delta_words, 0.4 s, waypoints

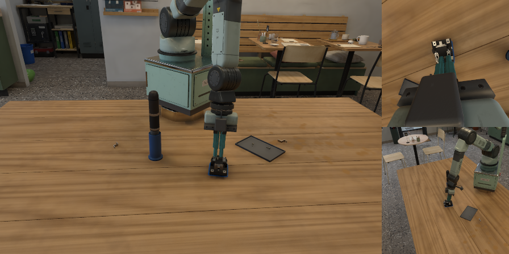R 96 449 721, -2 98 -21, -99 0 13, 6. Camera 508, 1 45 89, 100 -3 0

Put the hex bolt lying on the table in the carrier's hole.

R down 3 close 6
